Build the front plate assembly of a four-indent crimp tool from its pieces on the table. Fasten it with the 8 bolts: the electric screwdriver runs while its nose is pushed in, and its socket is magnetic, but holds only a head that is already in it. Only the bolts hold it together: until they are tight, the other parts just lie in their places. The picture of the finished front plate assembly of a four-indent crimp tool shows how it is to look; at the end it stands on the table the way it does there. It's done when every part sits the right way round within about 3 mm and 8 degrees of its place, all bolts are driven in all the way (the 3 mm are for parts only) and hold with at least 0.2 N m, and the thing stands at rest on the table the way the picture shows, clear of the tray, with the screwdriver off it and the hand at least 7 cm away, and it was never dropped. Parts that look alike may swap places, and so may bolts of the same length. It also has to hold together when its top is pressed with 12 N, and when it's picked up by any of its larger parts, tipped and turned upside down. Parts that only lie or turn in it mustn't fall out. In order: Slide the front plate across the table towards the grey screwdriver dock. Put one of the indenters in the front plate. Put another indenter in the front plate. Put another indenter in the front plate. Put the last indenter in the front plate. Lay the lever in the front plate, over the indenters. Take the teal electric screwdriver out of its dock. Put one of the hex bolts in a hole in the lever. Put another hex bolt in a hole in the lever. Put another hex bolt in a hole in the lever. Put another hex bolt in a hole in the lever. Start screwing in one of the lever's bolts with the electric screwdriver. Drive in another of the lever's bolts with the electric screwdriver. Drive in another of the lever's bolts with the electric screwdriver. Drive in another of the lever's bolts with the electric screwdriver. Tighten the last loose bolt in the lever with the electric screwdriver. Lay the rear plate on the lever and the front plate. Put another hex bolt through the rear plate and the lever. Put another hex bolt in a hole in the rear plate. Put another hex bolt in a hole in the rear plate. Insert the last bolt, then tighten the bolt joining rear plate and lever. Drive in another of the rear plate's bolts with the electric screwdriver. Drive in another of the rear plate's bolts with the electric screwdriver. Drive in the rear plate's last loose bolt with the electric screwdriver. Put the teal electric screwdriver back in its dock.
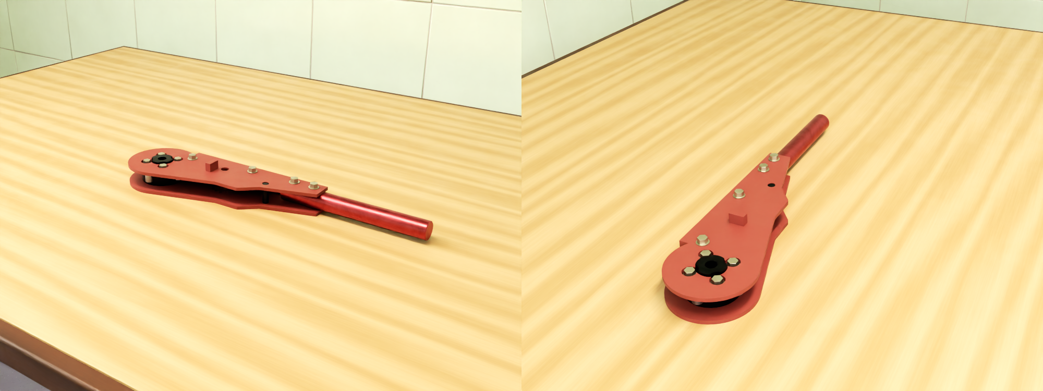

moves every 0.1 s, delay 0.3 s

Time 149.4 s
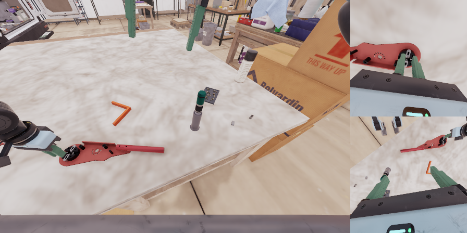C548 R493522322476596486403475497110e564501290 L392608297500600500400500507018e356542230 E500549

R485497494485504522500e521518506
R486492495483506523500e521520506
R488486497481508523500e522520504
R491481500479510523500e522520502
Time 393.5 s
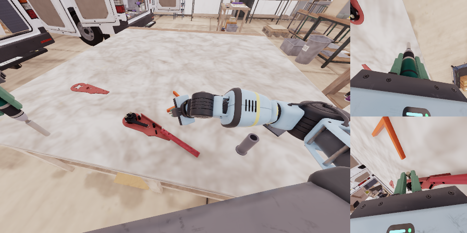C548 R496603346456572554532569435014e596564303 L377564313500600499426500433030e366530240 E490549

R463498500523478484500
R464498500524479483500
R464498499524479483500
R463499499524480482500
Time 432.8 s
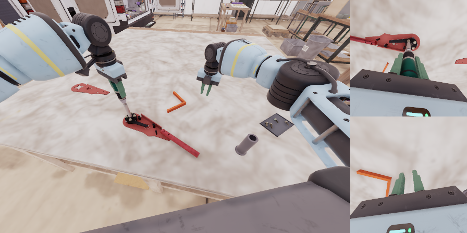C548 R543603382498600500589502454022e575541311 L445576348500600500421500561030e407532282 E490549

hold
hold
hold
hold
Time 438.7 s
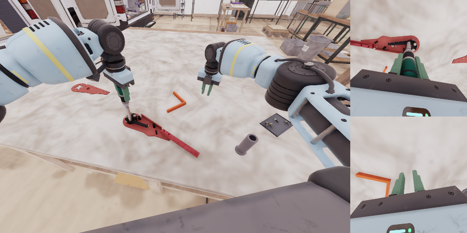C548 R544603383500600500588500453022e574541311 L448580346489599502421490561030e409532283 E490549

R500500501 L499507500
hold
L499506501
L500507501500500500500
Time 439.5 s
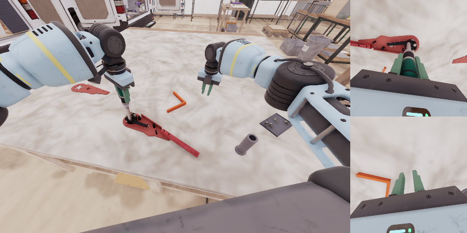C548 R544603383500600500588500453022e573541312 L448581346488599503421489561030e409533283 E490549

L491507500498500495500
L491507501497500495500
L490508501497500496500
L492508500498500497500
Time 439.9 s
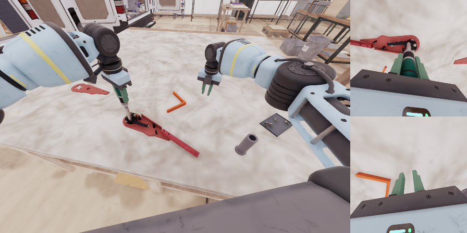C548 R544603383500600500588500453022e574541312 L446581347494600502421494561030e407534282 E490549

hold
hold
hold
hold
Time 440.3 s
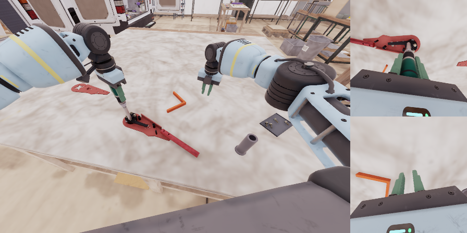C548 R544603383500600500588500453022e573541312 L443581347502600500421501561030e404535281 E490549

hold
hold
Le509545505
L497507499
L496504499
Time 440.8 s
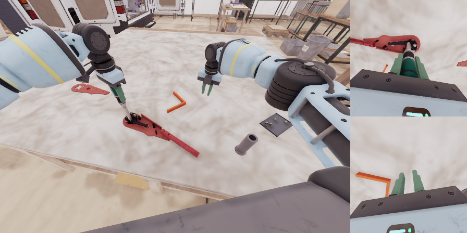C548 R544603383500600500588500453022e574541312 L443581347502600500421501561030e404535281 E490549

L496500499
L497498499e501494500
L498499499
L498499500
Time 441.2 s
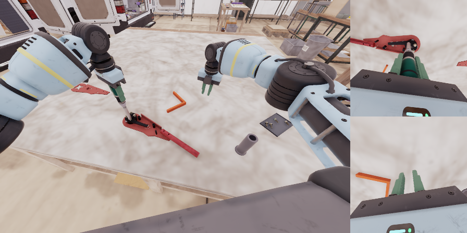C548 R544603383500600500588500453022e574541312 L443580347502600500421501561030e406545282 E490549

hold
hold
hold
hold
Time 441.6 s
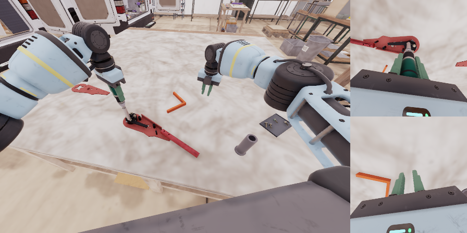C548 R544604383500600500588500453022e573542312 L443581347500600499421501561030e406545282 E490549

hold
hold
hold
hold
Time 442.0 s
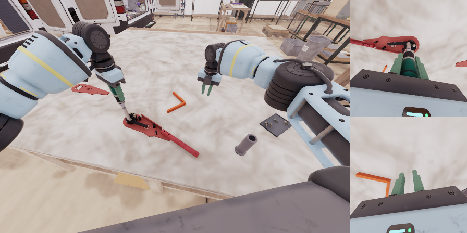C548 R544604383500600500588500453022e573542312 L443581347500600499421501561030e406545282 E490549

hold
hold
hold
hold
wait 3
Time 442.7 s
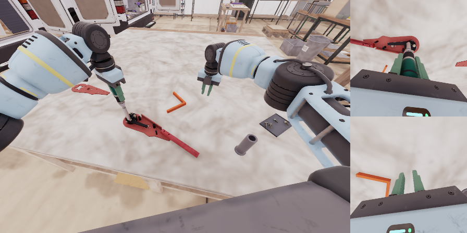C548 R544604383500600500588500453022e573542312 L443581347500600499421501561030e406545282 E490549

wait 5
L501500501500500501500
L506500505497500503500
L512499508494500506500e529485513
L513498509493500507500
L510497508495500506500e532485510
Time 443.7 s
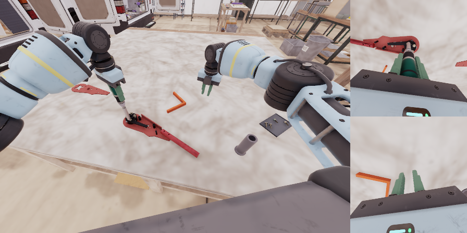C548 R544604383500600500588500453022e573542312 L443581347500600499421500561030e406545282 E490549

L505497505498500504500
hold
hold
hold
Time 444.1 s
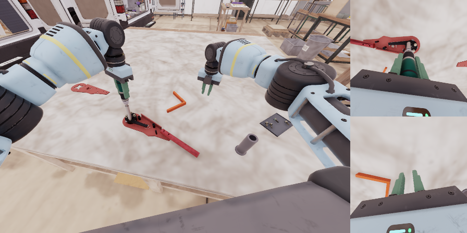C548 R544603383500600500588500453022e573541311 L447580350491599490421499561030e420539287 E490549

hold
hold
hold
hold
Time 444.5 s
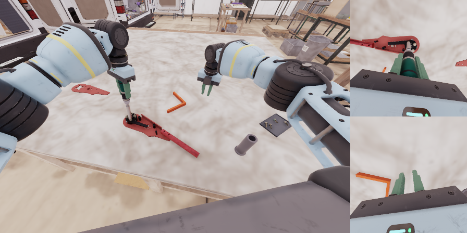C548 R544604383500600500588500453022e573542312 L448580351489599490421498561030e421538288 E490549

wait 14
L500500500
L500502500
L500505499
L499506499
L499506499499500500500
L499507499
hold
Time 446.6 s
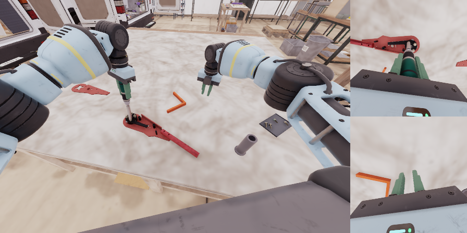C548 R544604383500600500588500453022e573542312 L448582351489599490421498561030e421539288 E490549

L499506500
L500506500
hold
L500506500501500498500
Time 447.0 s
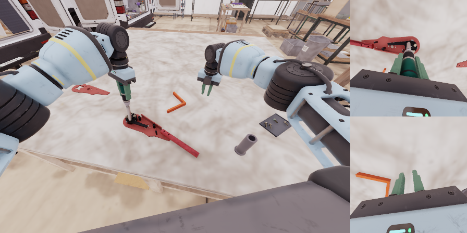C548 R544604383500600500588500453022e573542312 L447582351489599489421498561030e421539288 E490549

L497506497503500496500
L495506495505500495500
L493506493505500494500
L493506493505500494500
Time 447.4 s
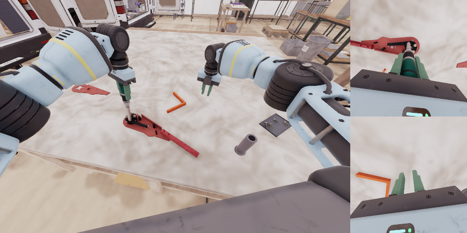C548 R544604383500600500588500453022e573542312 L447583351489599489421498561030e421540288 E490549

L492507493504500495500
L493506494503500496500
L496505496501500498500
hold
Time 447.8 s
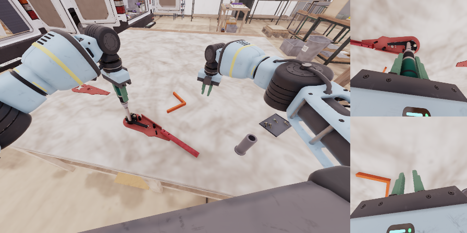C548 R544604383500600500588500453022e573542312 L445583348497600498421499561030e407543283 E490549

hold
L499505499
hold
hold
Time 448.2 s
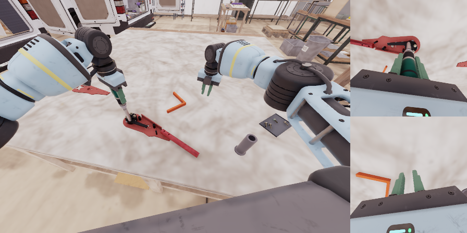C548 R544604383500600500588500453022e573542312 L443583347500600501421500561030e404544282 E490549

Le515541504
hold
hold
hold
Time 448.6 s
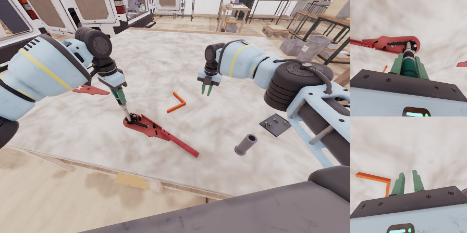C548 R544604383500600500588500453022e573542312 L443584347500600501421500561030e404544281 E490549

L499505499499500500500
L499504499
hold
hold
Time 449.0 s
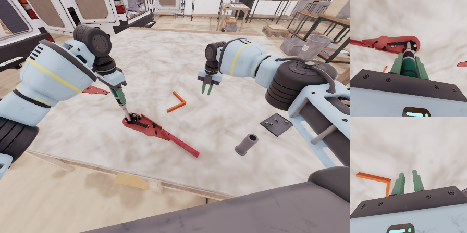C548 R544603383500600500588500453022e574541312 L444582346500600501421500561030e408553282 E490549

hold
hold
hold
hold
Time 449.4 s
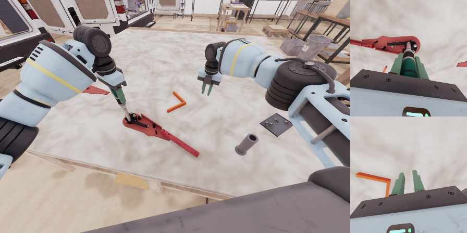C548 R544603383500600500588500453022e574541312 L443583346500600501421500561030e408553282 E490549

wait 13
L499501499
L499495499e499491501
L500489501e500482502
L501484506498500502500e506476505
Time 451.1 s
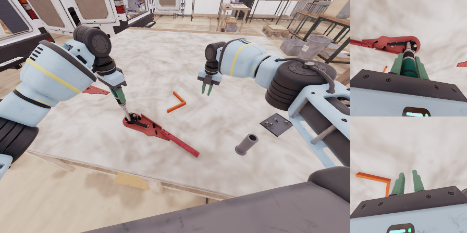C548 R544603383500600500588500453022e574541312 L443583346500600501421500561030e408553282 E490549

Re499497500 L502486514499500503500e515473508
L503493523499500504500e527473511
L501496528499500504500
L501503520499500503500
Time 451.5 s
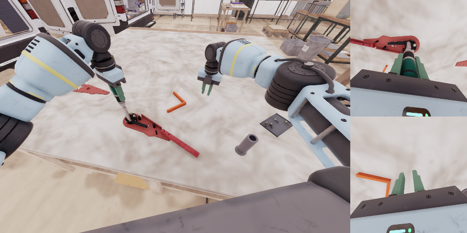C548 R544603382500600500588500453022e574541311 L444578348498600499421500561030e411544284 E490549

L501504510
L499502503500500501500
L499500500
hold
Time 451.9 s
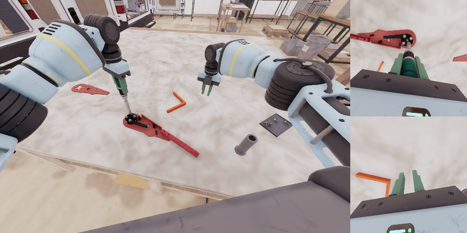C548 R544604383500600500588500453022e573541311 L444579357494600497421498561030e421539287 E490549

hold
hold
hold
hold
hold
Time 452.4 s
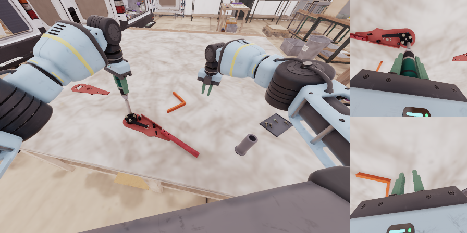C548 R544604383500600500588500453022e573541312 L444579358494600497421497561030e423539288 E490549

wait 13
L501500501
L502501504
hold
hold
L500499500
hold
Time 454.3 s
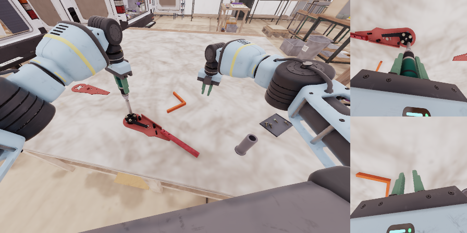C548 R544604383500600500588500453022e573541312 L445580359494600497421497561030e424539288 E490549

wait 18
L500502500
L500504500
L500506500
L500506500
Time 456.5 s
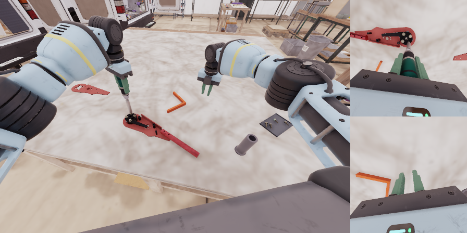C548 R544604383500600500588500453022e573541312 L445580359494600497421497561030e425539288 E490549

L499507500
L499506500
L499506500
L499506500
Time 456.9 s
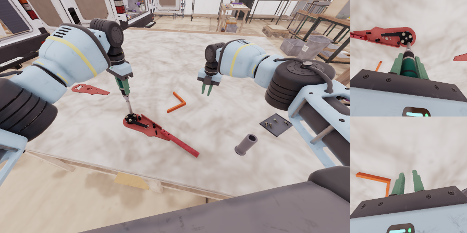C548 R544604383500600500588500453022e573541312 L445581359493600497421497561030e424540289 E490549

L499506500
L499505500
L498506499500500499500
L496506499501500497500
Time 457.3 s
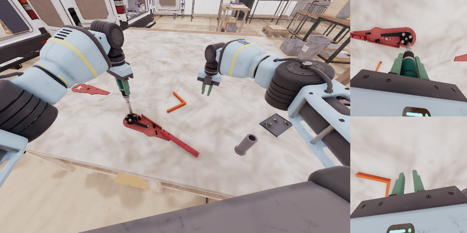C548 R544604383500600500588500453022e573541312 L445582359493600497421497561030e424541288 E490549

L495506499501500497500
L495506499501500497500
L495506498501500497500
L496506499501500497500
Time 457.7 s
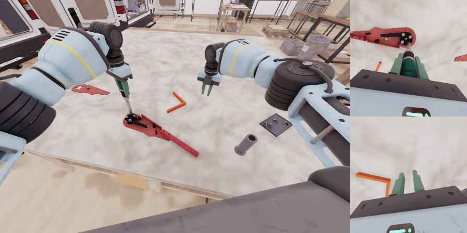C548 R544604383500600500588500453022e573541312 L444583359495600498421497561030e422541288 E490549

L497507499
hold
hold
L499507500
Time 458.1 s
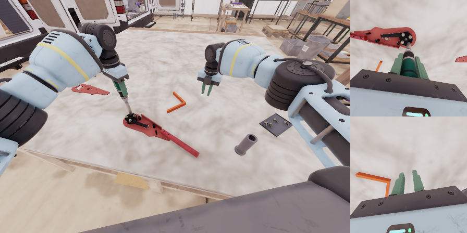C548 R544604383500600500588500453022e573541312 L442583358500600499421500561030e417543287 E490549

hold
L499507500
hold
L499507500
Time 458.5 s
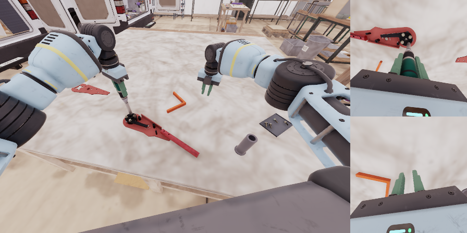C548 R544604383500600500588500453022e573541312 L442583358500600500421500561030e417543287 E490549

L499507500
L499507500
L499507500
L499507500
